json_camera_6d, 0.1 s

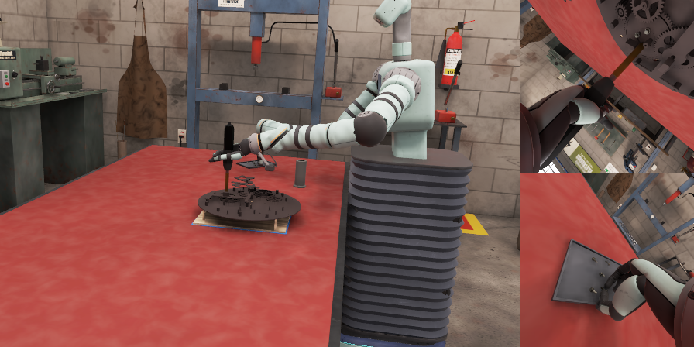R -2 -32 2142, -5 97 25, -10 -25 96, 1, tips 15 30 90, 15 50 92, 5 37 62. L -136 -46 1502, -86 25 -44, 45 -1 -89, 0, tips 15 -58 96, 17 -62 105, 4 -32 101. Base. Camera 501, 5 -97 -25
{"right": {"position": [-0.002, -0.032, 2.142], "rotation": [-0.994, -0.022, -0.110, -0.101, -0.252, 0.962], "gripper": 0.001, "thumb": [0.015, 0.030, 0.090], "index": [0.015, 0.050, 0.092], "middle": [0.005, 0.037, 0.062]}, "left": {"position": [-0.136, -0.046, 1.502], "rotation": [0.227, 0.968, 0.104, 0.455, -0.011, -0.890], "gripper": 0.000, "thumb": [0.015, -0.058, 0.096], "index": [0.017, -0.062, 0.105], "middle": [0.004, -0.032, 0.101]}, "base": [0.000, 0.000, 0.000]}

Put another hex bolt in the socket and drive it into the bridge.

{"right": {"position": [-0.002, -0.031, 2.142], "rotation": [-0.994, -0.021, -0.110, -0.101, -0.253, 0.962], "gripper": 0.000, "thumb": [0.015, 0.034, 0.088], "index": [0.016, 0.045, 0.089], "middle": [0.005, 0.037, 0.060]}, "left": {"position": [-0.136, -0.042, 1.503], "rotation": [0.223, 0.970, 0.098, 0.456, -0.015, -0.890], "gripper": 0.000, "thumb": [0.019, -0.081, 0.076], "index": [0.017, -0.054, 0.104], "middle": [0.005, -0.026, 0.098]}, "base": [0.000, 0.000, 0.000]}
